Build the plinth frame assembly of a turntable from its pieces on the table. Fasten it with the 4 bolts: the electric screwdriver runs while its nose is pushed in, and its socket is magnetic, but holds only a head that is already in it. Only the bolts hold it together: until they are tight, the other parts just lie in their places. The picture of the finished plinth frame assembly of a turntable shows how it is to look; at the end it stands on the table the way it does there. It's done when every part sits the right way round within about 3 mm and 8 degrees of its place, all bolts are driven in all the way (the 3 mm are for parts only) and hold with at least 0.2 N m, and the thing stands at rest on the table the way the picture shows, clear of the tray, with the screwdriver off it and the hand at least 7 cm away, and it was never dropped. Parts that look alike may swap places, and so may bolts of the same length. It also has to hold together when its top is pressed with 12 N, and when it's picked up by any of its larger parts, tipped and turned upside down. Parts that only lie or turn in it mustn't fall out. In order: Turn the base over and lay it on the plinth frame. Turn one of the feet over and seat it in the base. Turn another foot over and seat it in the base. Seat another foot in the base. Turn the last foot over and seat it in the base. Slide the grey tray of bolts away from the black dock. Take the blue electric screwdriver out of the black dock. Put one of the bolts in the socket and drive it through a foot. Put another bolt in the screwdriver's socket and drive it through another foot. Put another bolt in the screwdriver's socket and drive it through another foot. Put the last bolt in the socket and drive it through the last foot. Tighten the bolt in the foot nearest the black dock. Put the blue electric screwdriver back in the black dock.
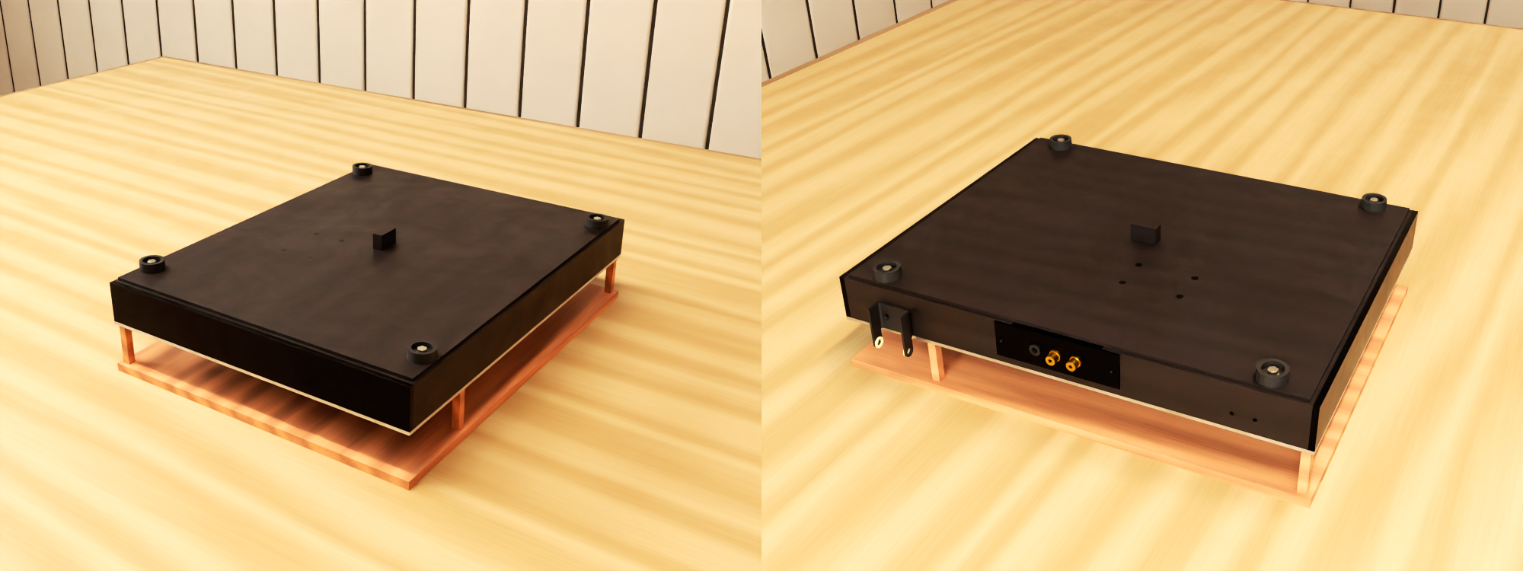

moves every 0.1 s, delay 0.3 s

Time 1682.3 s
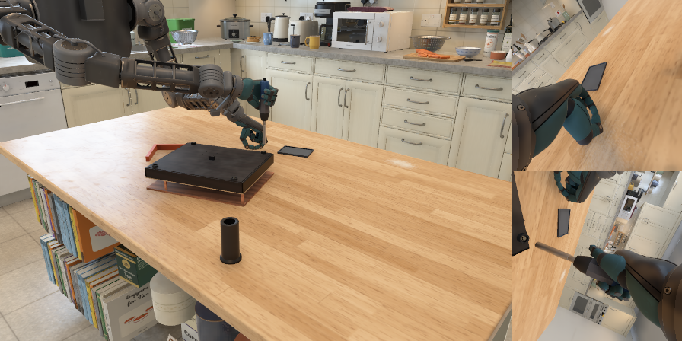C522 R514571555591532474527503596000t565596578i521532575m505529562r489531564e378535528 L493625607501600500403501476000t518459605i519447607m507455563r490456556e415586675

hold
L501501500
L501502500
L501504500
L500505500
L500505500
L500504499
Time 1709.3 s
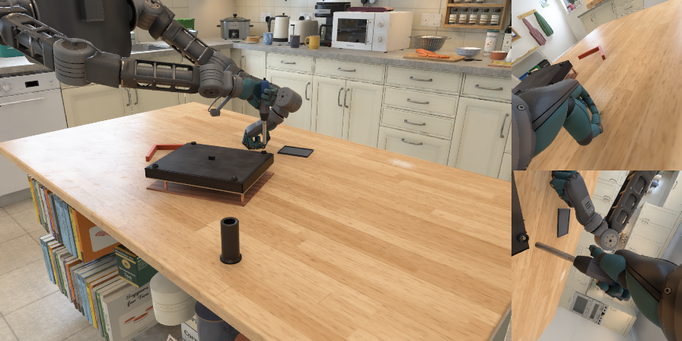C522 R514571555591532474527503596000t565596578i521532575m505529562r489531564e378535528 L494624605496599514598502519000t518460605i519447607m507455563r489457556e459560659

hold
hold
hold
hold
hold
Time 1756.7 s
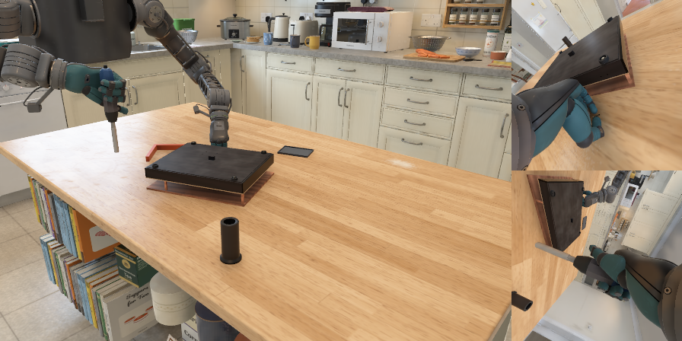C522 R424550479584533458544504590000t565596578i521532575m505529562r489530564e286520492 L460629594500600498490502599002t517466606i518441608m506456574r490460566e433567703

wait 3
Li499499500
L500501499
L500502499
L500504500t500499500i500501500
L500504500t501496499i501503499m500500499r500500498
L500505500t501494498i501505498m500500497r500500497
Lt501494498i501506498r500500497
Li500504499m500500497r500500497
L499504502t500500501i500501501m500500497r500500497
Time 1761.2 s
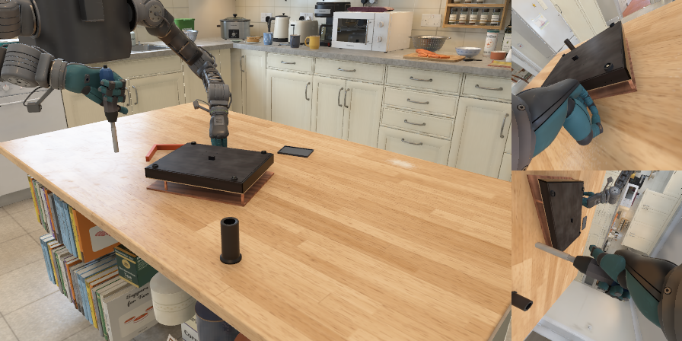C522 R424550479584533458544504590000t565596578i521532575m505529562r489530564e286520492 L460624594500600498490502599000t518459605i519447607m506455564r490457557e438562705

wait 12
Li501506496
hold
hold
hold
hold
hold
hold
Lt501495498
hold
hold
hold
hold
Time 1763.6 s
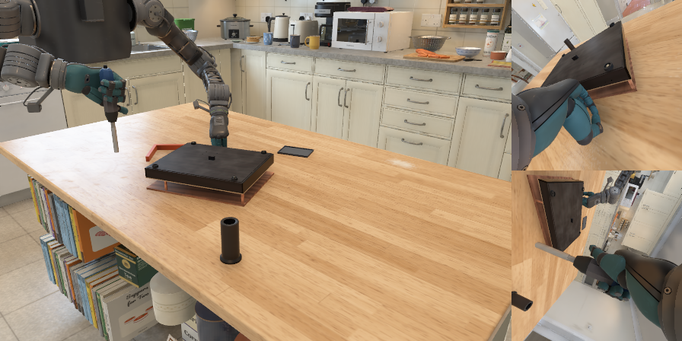C522 R424550479584533458544504590000t565596578i521532575m505529562r489530564e286520492 L460624594500600498490502599000t518459605i519447607m506455563r490457556e438562705

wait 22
Li501507496
hold
hold
hold
hold
hold
hold
hold
hold
hold
hold
Li502507495
hold
L501500501500499500500
L503499502500497500500t500495498
L505498505500493500500
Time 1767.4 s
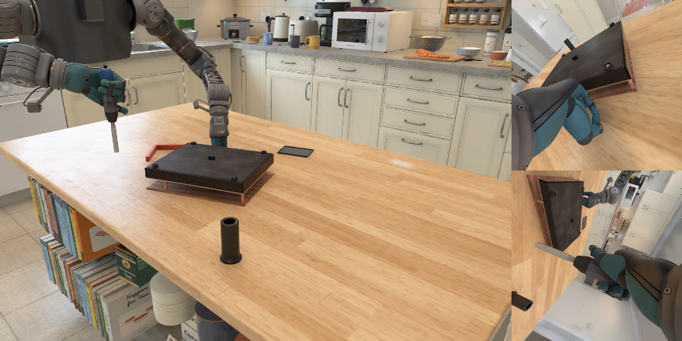C522 R424550479584533458544504590000t565596578i521532575m505529562r489530564e286520492 L460624594500600498490502599000t518460606i519447607m506455563r490457556e438562705

L507497508500489500500
L510497511500485500500
L512497513500483500500
L513496514500482500500t501495498
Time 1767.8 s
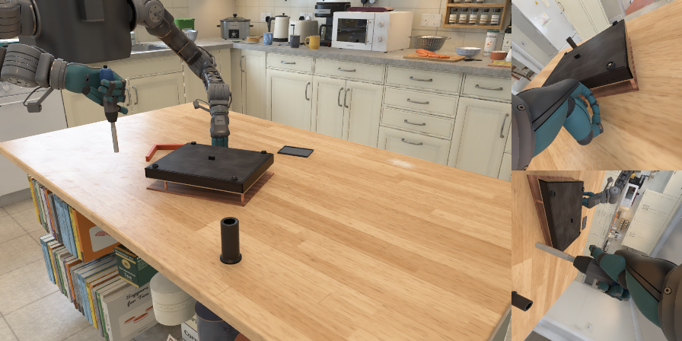C522 R424550479584533458544504590000t565596578i521532575m505529562r489530564e286520492 L461624595500600498486502599000t518460606i522447607m506455563r490457556e437562706

L513496514500481500500
L512497511500481500500
L512498509500481500500
L511499506500481499500t502495498
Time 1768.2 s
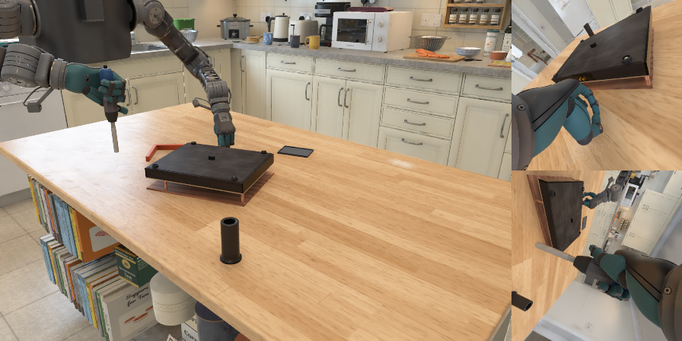C522 R424550479584533458544504590000t565596578i521532575m505529562r489530564e286520492 L466623600500600498464502593000t518460606i522447607m506455563r490457556e432563709

L509499504501480499500
L508500502501480500500
L508500501500481500500
L509500501500481500500
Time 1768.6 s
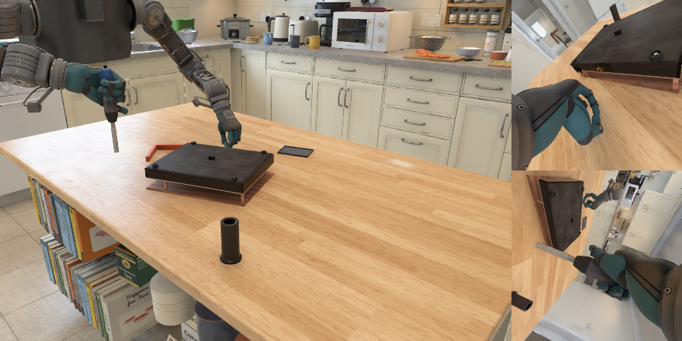C522 R424550479584533458544504590000t565596578i521532575m505529562r489530564e286520492 L470622603500600498443502582000t518460606i522447607m506455563r490457556e425567709

L508500501500481500500
L508501501501481500500
L509501502501481499500
L509500502500481499500
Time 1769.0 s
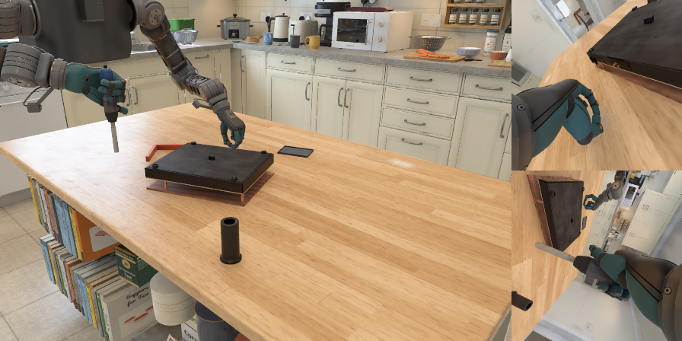C522 R424550479584533458544504590000t565596578i521532575m505529562r489530564e286520492 L474621605501600498420502560000t518460606i522447607m506455563r490457556e417575704

L509499502500481500500
L509500502500481500500
L509500501501481500500
L508501502501481500500t502494498
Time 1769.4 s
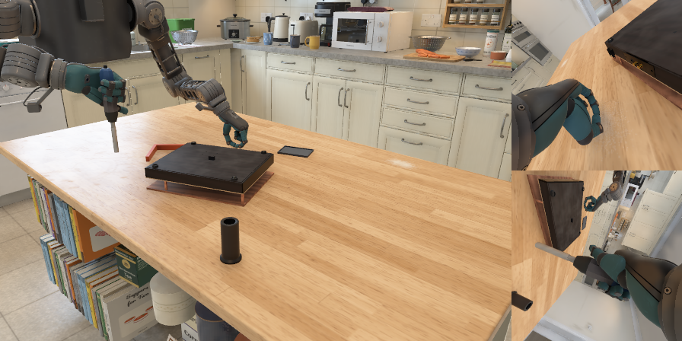C522 R424550479584533457544504590000t565596578i521532575m505529562r489530564e286520492 L478622605502600499407502537000t518460606i522447607m506455563r490457556e411581696

L508500501500481500500
L509501502500481500500
L510500502500481499500
L509500502501481499500e501505478
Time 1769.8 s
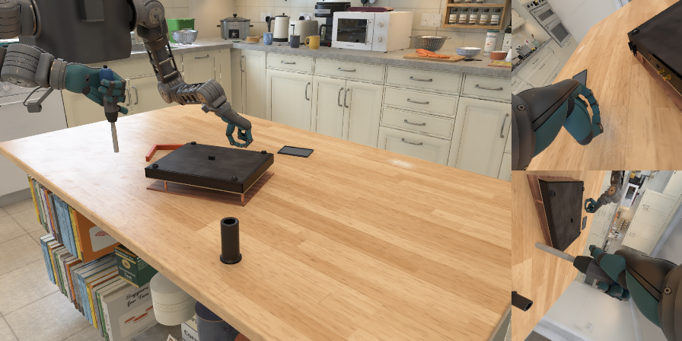C522 R424550479584533457544504590000t565596578i521532575m505529562r489530564e286520492 L481622606501600500401501511000t518460606i522447607m506455563r490457556e408585686

L508500501501481500500
L509500501500481500500e507502480
L509500501500481500500e513500485
L509499502500482500500
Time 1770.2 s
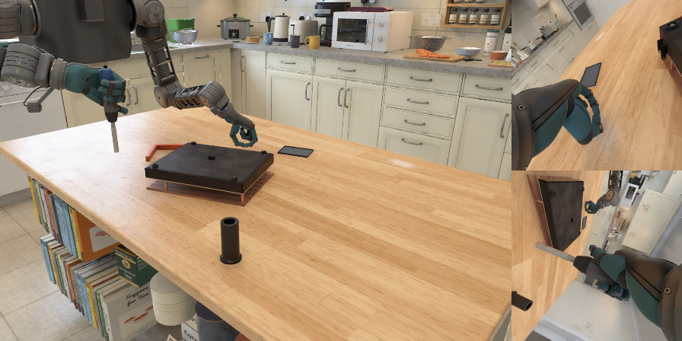C522 R424550479584533457544504590000t565596578i521532575m505529562r489530564e286520492 L485622607502600500401502483000t518459606i522447607m506455563r490457556e406588677

L510499502501481500500t503495497e514499484
L508500501500481500500e516498486
L508501501500482500500
L507502502500485500500t501494497e509499486
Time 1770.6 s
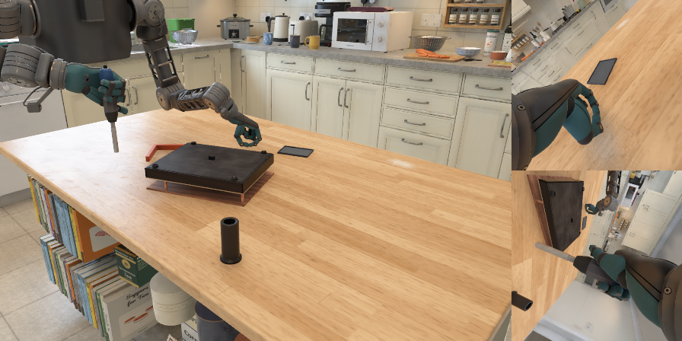C522 R424550479584533457544504590000t565596578i521532575m505529562r489530564e286520492 L489622608502600500409502458000t518459606i522447607m506455563r490457556e410588670

L505504501501488501500
L503505501501492500500
L502506500500496500500
L501505500
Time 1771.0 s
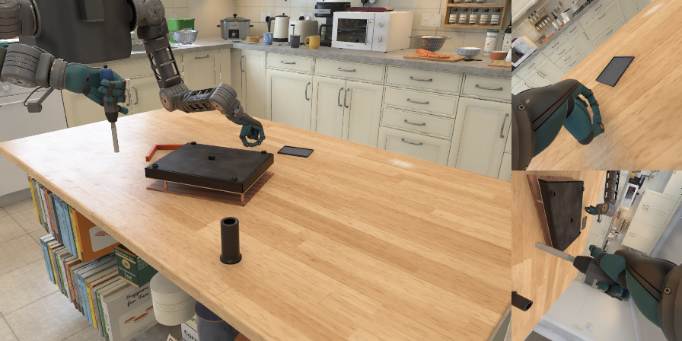C522 R424550479584533458544504590000t565596578i521532575m505529562r489530564e286520492 L492622609502600501423502437000t520460606i522447607m506455563r490457556e415588664

hold
L501500500500500500500
hold
hold
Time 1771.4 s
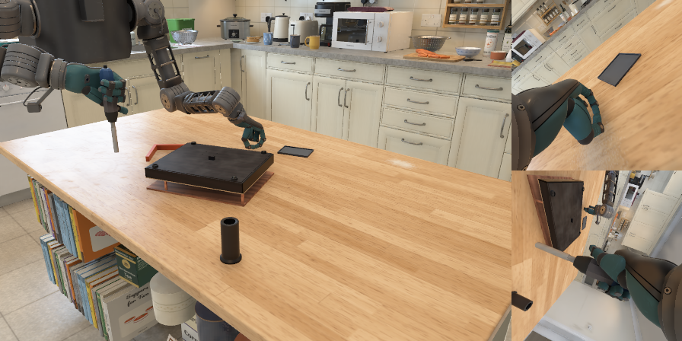C522 R424550479584533458544504590000t565596578i521532575m505529562r489530564e286520492 L493624609501600501428502431000t520460606i522447607m506455563r490457556e416588661

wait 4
Li499506496
L500501499
L500503499t501493496
L500504499t501494496
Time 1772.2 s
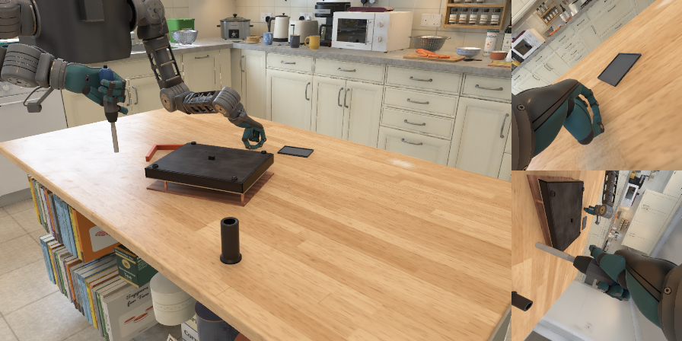C522 R424550479584533458544504590000t565596578i521532575m505529562r489530564e286520492 L493624609501600501428502431000t520460606i522447607m506455563r490457556e416588661

L500505500
L500504500
L500504500
L500503499
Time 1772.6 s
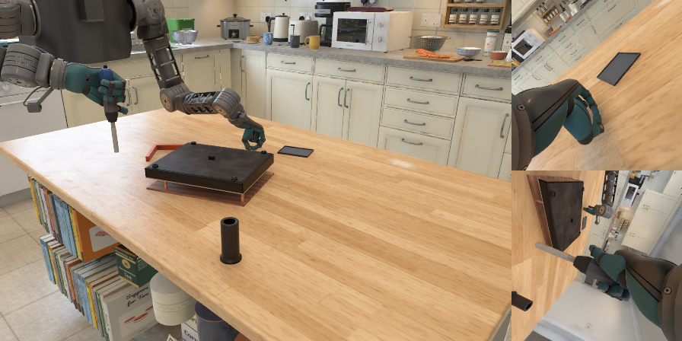C522 R424550479584533458544504590000t565596578i521532575m505529562r489530564e286520492 L493625609501600501428502431000t520460607i520447607m506455563r490457556e416588661

L500503499
L500502499
L500503500
L500503500
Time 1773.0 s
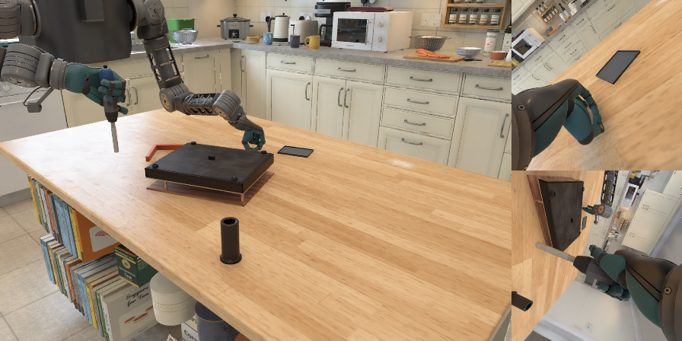C522 R424550479584533458544504590000t565596578i521532575m505529562r489530564e286520492 L493627609501600501428502431000t520460606i520447607m506455563r490457556e415588661

L500504500
L500500500
hold
hold
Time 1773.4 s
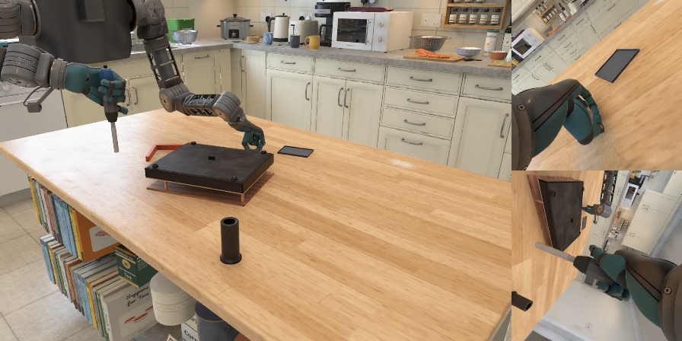C522 R424550479584533458544504590000t565596578i521532575m505529562r489530564e286520492 L493628609501600501428502431000t520460606i520447607m506455563r490457556e415588661

hold
hold
hold
hold
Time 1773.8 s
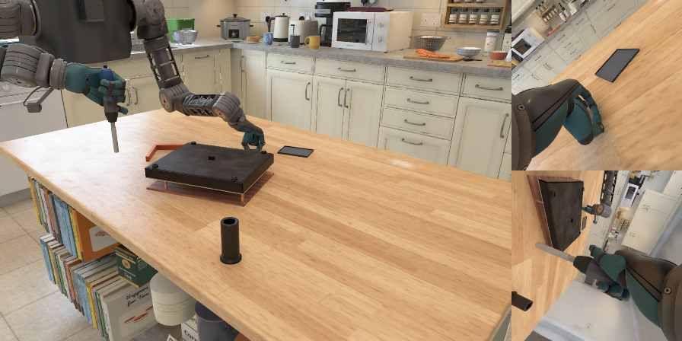C522 R424550479584533458544504590000t565596578i521532575m505529562r489530564e286521492 L493628609501600501428502431000t520460606i520447607m506455563r490457556e415588661

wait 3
Lt500496498i500504497
Lt499497499i499503498
Lt499498499i499502499r500500501
Li500501499m500500502r500501502
Lt499499499m500500503r500501503
Lm500501504r500501503
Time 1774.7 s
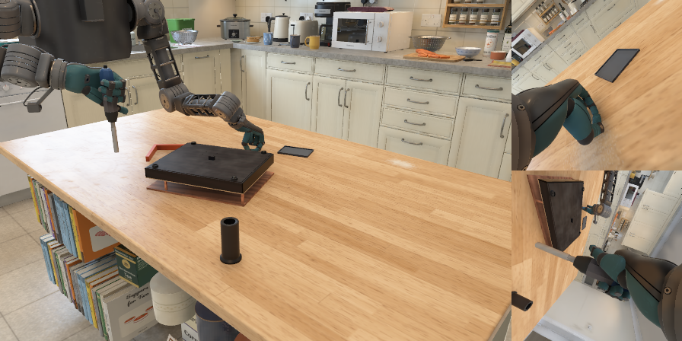C522 R424550479584533458544504590000t565596578i521532575m505529562r489530564e286520492 L493628609501600501428502431000t519460606i519447607m506455563r490457556e415588661

hold
Lt499500500i500501500m500500503r500501502
Lr500501502
Lm500500502
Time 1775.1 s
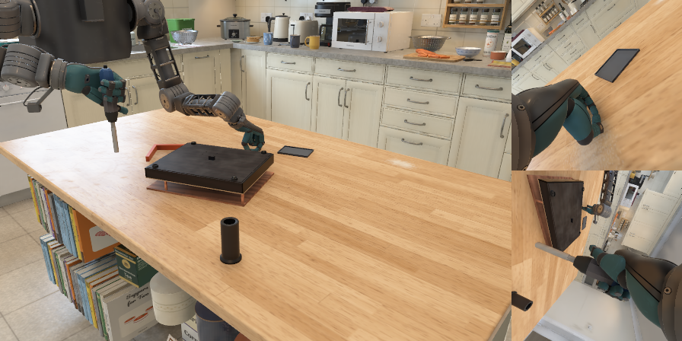C522 R424550479584533458544504590000t565596578i521532575m505529562r489530564e286520492 L493628609501600501428502431000t519460606i519447607m506456566r490458559e415588661

hold
Li500500499m500500499r500500499
Lt500501500i500499500
Lt500504500i499496500
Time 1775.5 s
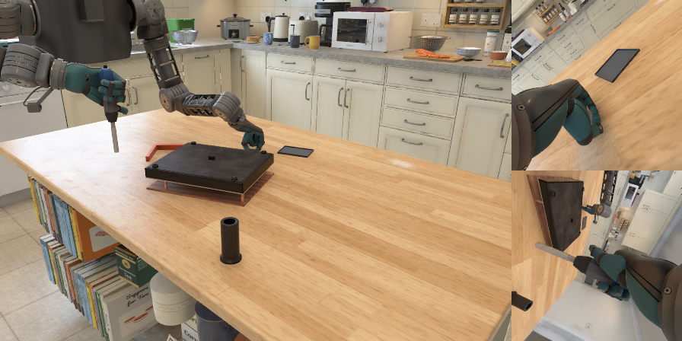C522 R424550479584533458544504590000t565596578i521532575m505529562r489530564e286520492 L493628609501600501428502431000t518460606i519447608m506456569r490459561e415588661

Lt500505500i499494500
Lt500505500m500500502r500500503
Li500497500r500500504
Lm500499503r500500504
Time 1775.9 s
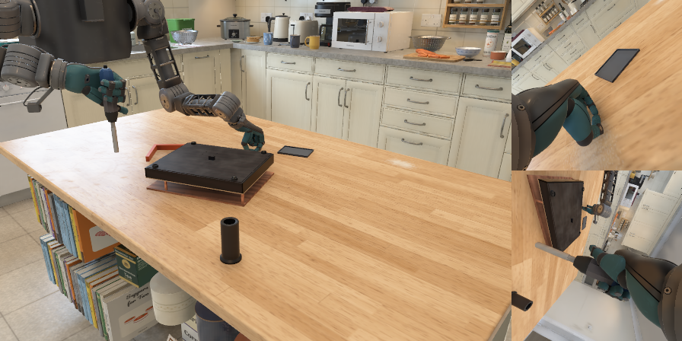C522 R424550479584533458544504590000t565596578i521532575m505529562r489530564e286520492 L493628609501600501428502431000t518462606i519444607m506456568r490459560e415588661

Lm500500502r500500503
L500499500m500500502
L500497500m500500502
L500494501m500500502
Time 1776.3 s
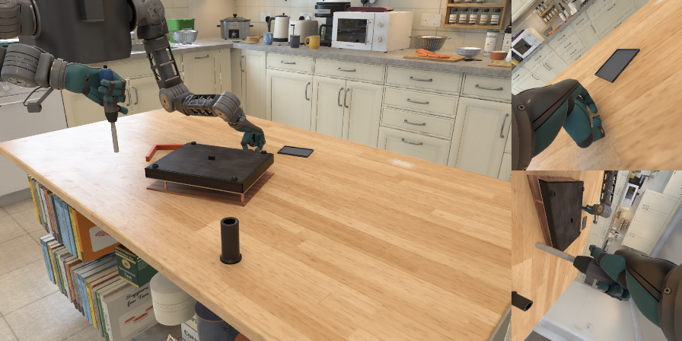C522 R424550479584533458544504590000t565596578i521532575m505529562r489530564e286520492 L493628609501600501428502431003t518466606i518440607m507456570r490459564e415588661

L499492501m500500502
L498489502t500500501
L497488503t500499500
L497490504i500501500m500500499r500500499
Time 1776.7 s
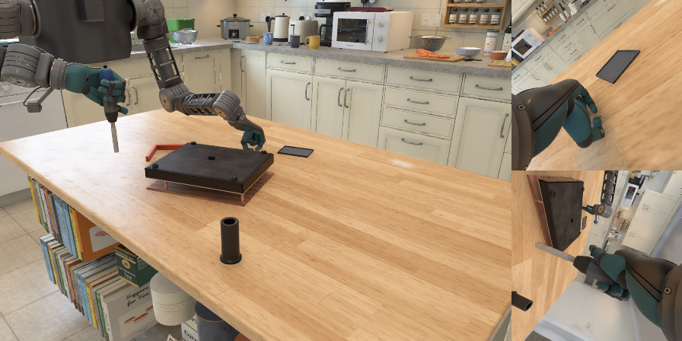C522 R424550479584533458544504590000t565596578i521532575m505529562r489530564e286520492 L493627609501600501428502431003t518466606i518440607m507456573r490459566e415588661

L497493503
L498496501m500500498r500500498
Lm500500501r500500501
hold
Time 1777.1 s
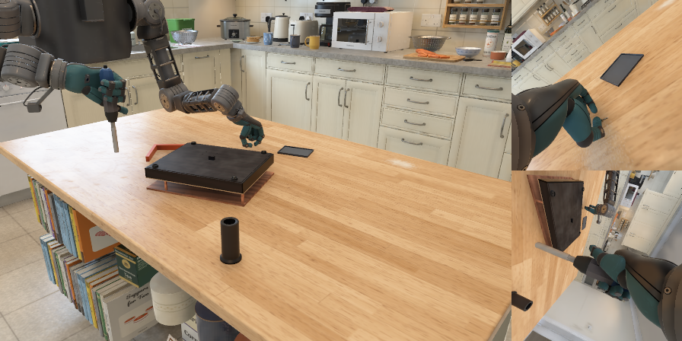C522 R424550479584533458544504590000t565596578i521532575m505529562r489530564e286520492 L491622610501600501428502431002t518466606i519440607m507456573r490459565e415588662

hold
Lt500501501
hold
hold
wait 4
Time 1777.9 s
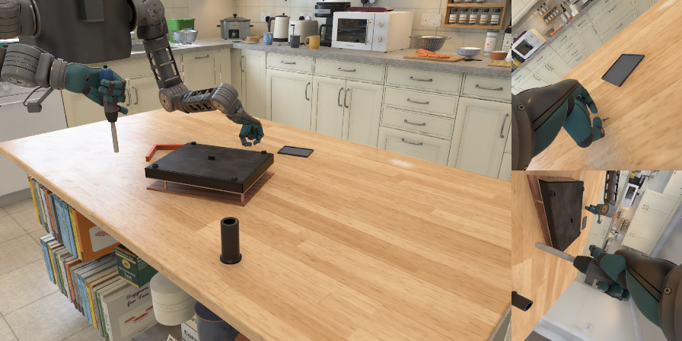C522 R424550479584533458544504590000t565596578i521532575m505529562r489530564e286520492 L491622610501600501428502431002t518466607i519441607m507456574r490459566e414588662

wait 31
L501500500500501500500
L501500500500503500500
L501499500500506500500
L500498499499510501500
L501497499499514501500
L501496499499517501500
L501497499499519501500
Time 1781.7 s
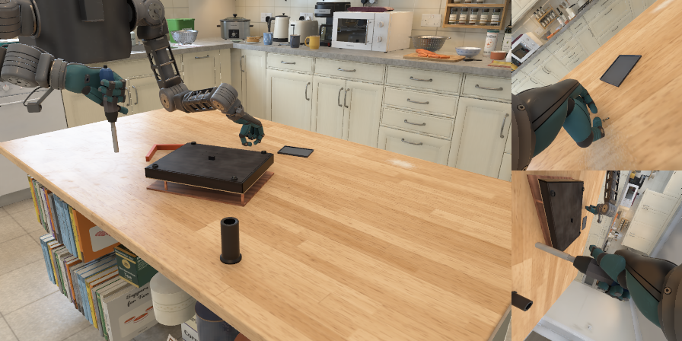C522 R424550479584533458544504590000t565596578i521532575m505529562r489530564e286520492 L491622610501600501424502435002t518466607i519441607m507456574r490459566e415588664

L501497499499519501500
L501497499499519501500e505495523
L501496498499519501500
L501497499499520501500
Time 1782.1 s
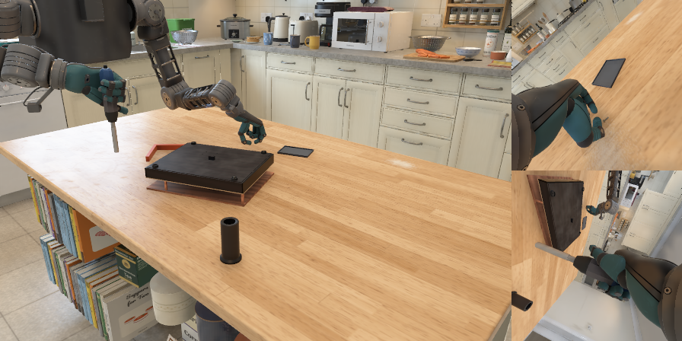C522 R424550479584533458544504590000t565596578i521532575m505529562r489530564e286521492 L492620610500600500410499456002t518466607i519441607m507456574r490459566e415587670

L502497499498520501500
L502497499498519501500
L502497498499519501500
L502498499499519501500
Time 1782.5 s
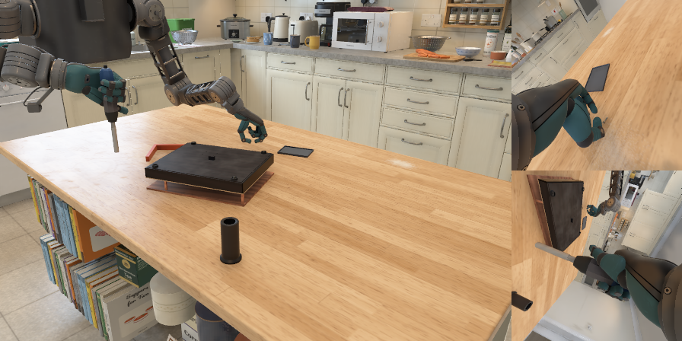C522 R424550479584533458544504590000t565596578i521532575m505529562r489530564e286521492 L492619609498600499402498482002t518466607i519441607m507456574r490459566e417585679

L501499499499519501500
L501499499499519501500
L501499498499520501500
L502500498498520501500e513487519
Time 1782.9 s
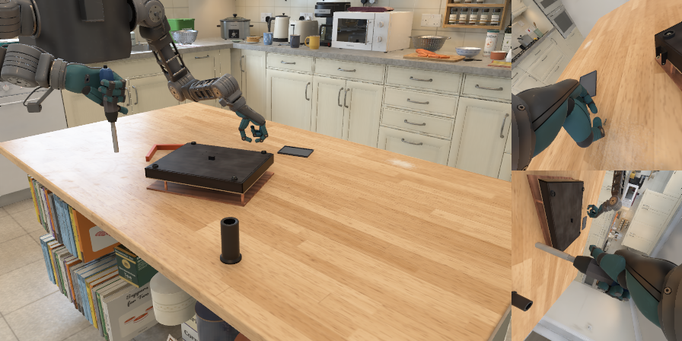C522 R424550479584533458544504590000t565596578i521532575m505529562r489530564e286521492 L493618609496600498400496509002t518466607i519441607m507456574r490459566e419582687

L501500499498519501500
L501500499499519501500
L501500499499519501500
L502500498499519502500
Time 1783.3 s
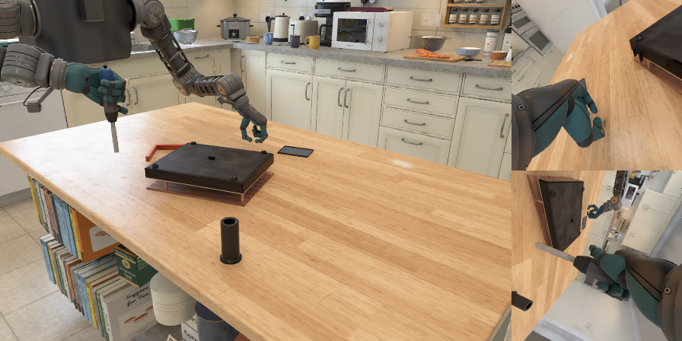C522 R424550479584533458544504590000t565596578i521532575m505529562r489530564e286521492 L493618608495600498406496533002t518466607i519441607m507456574r490459566e423578694

L502499499499519502500
L502499499499519501500
L502500499499520501500
L501500499499520501500
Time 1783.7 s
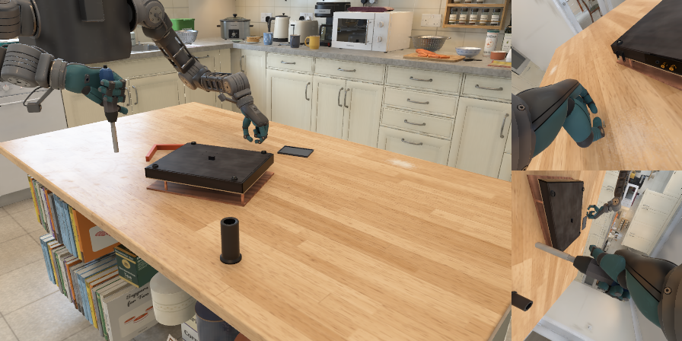C522 R424550479584533458544504590000t565596578i521532575m505529562r489530564e286521492 L493618608492600499420494560002t518466607i519441607m507456574r490459566e429572700

L502500499498519501500
L502501499498519502500
L502501499499519502500
L502500498499519501500
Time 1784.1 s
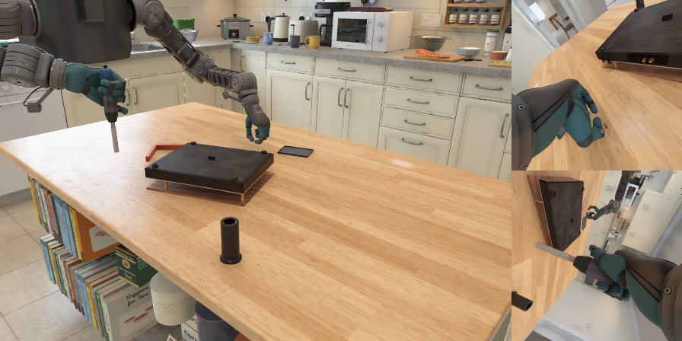C522 R424550479584533458544504590000t565596578i521532575m505529562r489530564e286521492 L494618608491600500437494578002t518466607i519441607m507456574r490459566e435566703

L502499498499519501500
L501500498499520501500
L500500497499520501500
L500500497499520501500
